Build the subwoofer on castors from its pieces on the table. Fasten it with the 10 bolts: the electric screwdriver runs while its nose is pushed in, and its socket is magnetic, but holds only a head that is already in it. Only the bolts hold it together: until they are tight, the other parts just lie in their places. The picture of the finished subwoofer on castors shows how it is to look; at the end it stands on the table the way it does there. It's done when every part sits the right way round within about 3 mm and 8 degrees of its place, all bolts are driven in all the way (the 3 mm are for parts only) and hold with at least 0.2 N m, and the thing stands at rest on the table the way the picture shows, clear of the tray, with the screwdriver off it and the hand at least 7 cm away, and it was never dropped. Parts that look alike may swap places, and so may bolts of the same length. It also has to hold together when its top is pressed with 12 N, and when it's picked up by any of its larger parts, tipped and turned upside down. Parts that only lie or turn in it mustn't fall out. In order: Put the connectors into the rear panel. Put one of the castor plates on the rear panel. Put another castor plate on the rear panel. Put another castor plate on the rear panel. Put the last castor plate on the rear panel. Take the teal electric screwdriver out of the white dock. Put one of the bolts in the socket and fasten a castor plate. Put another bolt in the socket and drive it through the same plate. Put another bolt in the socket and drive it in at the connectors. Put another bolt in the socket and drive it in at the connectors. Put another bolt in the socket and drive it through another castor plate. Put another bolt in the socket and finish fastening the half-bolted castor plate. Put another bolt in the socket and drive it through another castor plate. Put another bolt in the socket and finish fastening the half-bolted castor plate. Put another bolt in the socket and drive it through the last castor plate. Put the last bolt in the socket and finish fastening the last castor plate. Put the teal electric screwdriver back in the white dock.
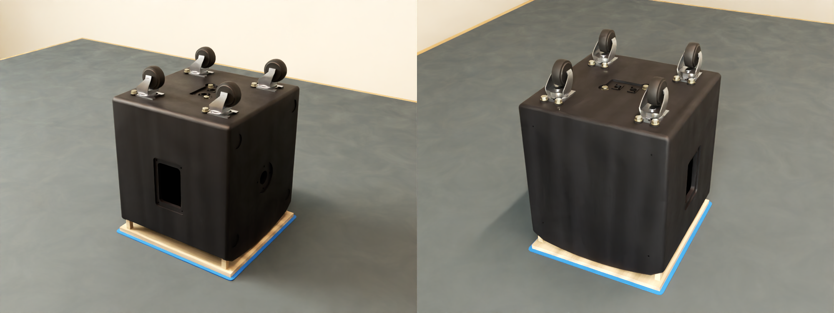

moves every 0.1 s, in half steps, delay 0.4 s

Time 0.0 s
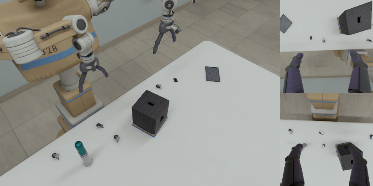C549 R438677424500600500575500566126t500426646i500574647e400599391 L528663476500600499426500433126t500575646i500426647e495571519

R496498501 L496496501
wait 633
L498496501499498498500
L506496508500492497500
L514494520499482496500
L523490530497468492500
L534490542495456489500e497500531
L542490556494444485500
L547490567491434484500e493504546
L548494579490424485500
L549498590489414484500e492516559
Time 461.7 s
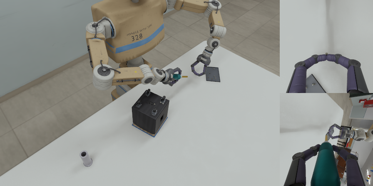C549 R551714467564554555538416539025t500478646i500520646e453659415 L588744502462586467433499574000t500507630i500494631e613664577

hold
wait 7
R501500504503502500500
R512508514506506505500
R523516526514510512500
R534526538520516518500e548522520
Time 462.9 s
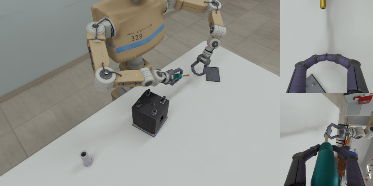C549 R552715469566550556538414532025t500478646i500520646e454664416 L588744502462586466433499574000t500507630i500494631e613664577

R539530541524518520500
R536526538520516518500
R528518529514512512500
R520512522507508507500
R516510516504504502500
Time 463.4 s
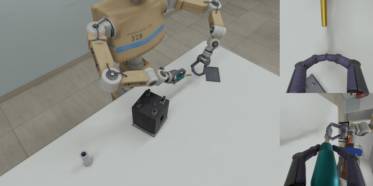C549 R558721475566550556549415519025t500478646i500520646e460667419 L588744502462586466433499574000t500507630i500494631e613664577

R513510515
R509510513498498497500
R506504505489492491500 L498494501
R503498500488490489500
R498494504501500502500 L497496500
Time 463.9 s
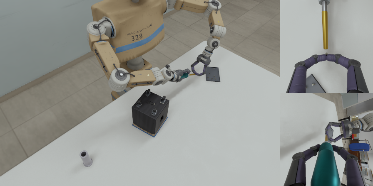C549 R566726482566550556557418506025t500478646i500520646e468673425 L588744502462586466433499574000t500507630i500494631e613664577

R493496505514512512500
R494500502520518518500
R496500498516512513500
R499494498500498500500
R498492501484488487500e509484499
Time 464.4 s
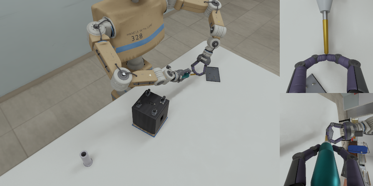C549 R567727484566551556555417510025t500478646i500520646e471674426 L588744502462586466433499574000t500507630i500494631e613664577

R495494503477484482500
R494498502484488487500 L497500502
R498498497501500502500 L497498500
R500494497516512513500
R498494501523516518500
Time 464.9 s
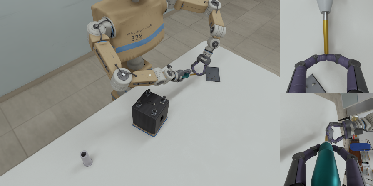C549 R567727484566551556556418508025t500478646i500520646e471674426 L588744502462586466433499574000t500507630i500494631e613664577

R495494503514512512500 L497498502
R496500501499500498500
R498500497485488486500 L498496501
R499496498480484482500
R500492500484488487500
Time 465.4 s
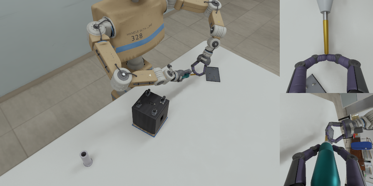C549 R567727484566551556561421500025t500478646i500520646e471675427 L588744502462586466433499574000t500507630i500494631e613664577

R498494501500500500500 L496496501
R497498502514512512500
R497498502519516516500
R497498502518514515500 L496498501
L497498500
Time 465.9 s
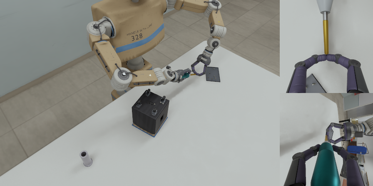C549 R567727484566550556553416514025t500478646i500520646e471674427 L588744502462586466433499574000t500507630i500494631e613664577

hold
hold
hold
Li500510493
hold
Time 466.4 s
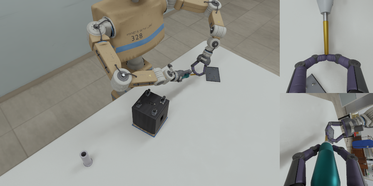C549 R567728484566550556562422498025t500478646i500520646e470676427 L588744502462586466433499574000t500507630i500494631e613664577

hold
Lt500496498i500507496
Lt500499499i500502499
Lt500501500i500499500
Lt500504500i500496500
Lt500506500i500493500
Lt500508500i500491500
Lt500505500
Lt500502500
Li500499500
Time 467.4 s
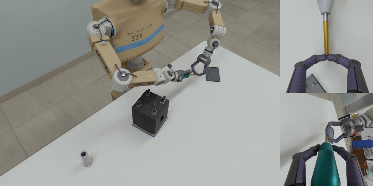C549 R567728484566550556562422498025t500478646i500520646e470676427 L588744502462586466433499574000t500509630i500494631e613664577

hold
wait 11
R489490495e498488494
R480482485
R472476478497498500500
R468474476493496500500
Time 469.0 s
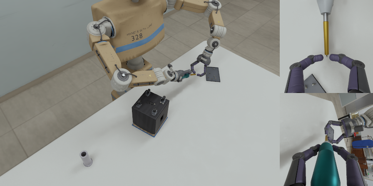C549 R567728484566550556562421498025t500478646i500520646e470676427 L588744502462586466433499574014t500516630i500485631e613664577

R462464466483490500500 L501496504502498496500
R451454454467482498500 L509496509507494493500
R442446445457476498500 L521496517514486485500
R437440441453470499500 L536496526521478478500t500498500i500501500
R437438441453466499500e476400483 L548496537528474473500t500498499i500503498
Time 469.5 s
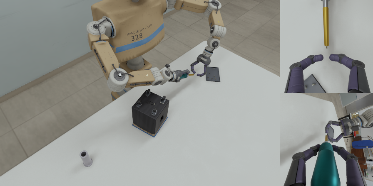C549 R563724480565552555562421500025t500478646i500520646e466672423 L588744502462586466433499574014t500516630i500485631e613664577

R440444442454464500500 L557496543530472474500t500496498i500506497
R440444442453462503500 L565500547528476478500t500500501i500501500
R435444443455460505500 L567506551521484485500t500501501
R435442445457460505500 L568510552511492492500
R434440444459458507500e477416516 L572514554
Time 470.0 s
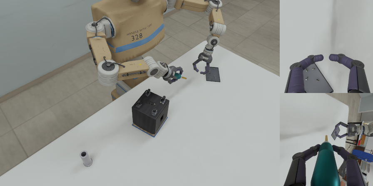C549 R549711466555569547555427541025t500478646i500520646e458651416 L596744508479595476423499564012t500514630i500486630e613661576

R435438443460456509500 L571516553
R437440441462454512500 L568518548
R438438439465452512500 L560518541
R438444439468454513500 L546520534
R436442440467452516500 L530520523
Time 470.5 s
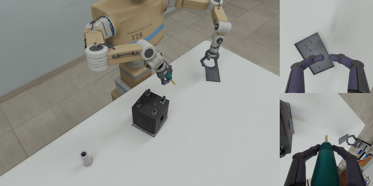C549 R533697450539586533534453582025t500478646i500520646e451629417 L615747521492599489415499553010t500514630i500487630e614659579

R437440444468450517500e504422548 L516520513
R438440446472452519500e506422554 L506516505
R439446448477454519500e508432553 L500508500
R451468458481464515500 L497502500
R468490471486476512500
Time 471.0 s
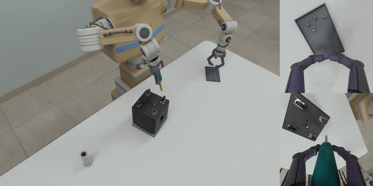C549 R517683433520597517498483599025t500478646i500520646e447612423 L629753531492599489415499553010t500514630i500487630e614660583

R483516483493486507500
R491534491
R493538497498498501500e506516488
R496532501
R497520502
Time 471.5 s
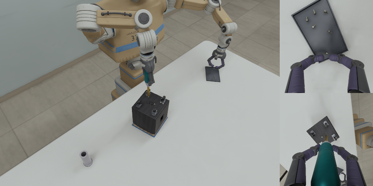C549 R504674422503600503465499594025t500478646i500520646e447598433 L630755532492599489415499553010t500514630i500487630e613661582

hold
hold
hold
R498496501
hold
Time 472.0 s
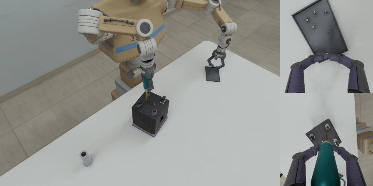C549 R504683420501600501462499592025t500478646i500520646e447602431 L630755532493599489415500553010t500514630i500487630e613662583

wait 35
R498502501
R500508500
R498506501
R497502502
hold
